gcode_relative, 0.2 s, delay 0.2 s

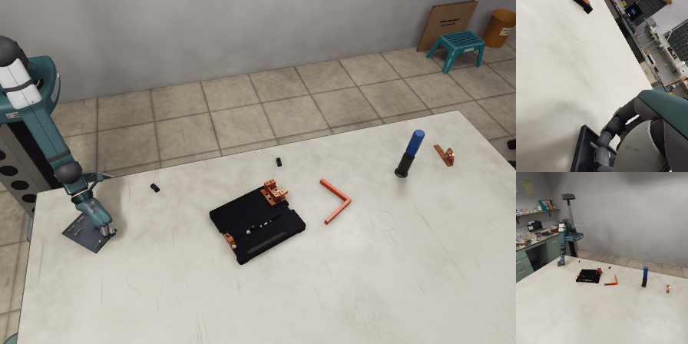R 283 -567 1, -9 -24 -97, 55 -82 15, 0, tips 16 39 106, 20 53 108, 6 45 64. Base. Camera 591 -1284 1047, 17 62 -76, 97 -26 0

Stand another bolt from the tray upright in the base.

G91 G1 X0.6 Y0.4 Z10.7
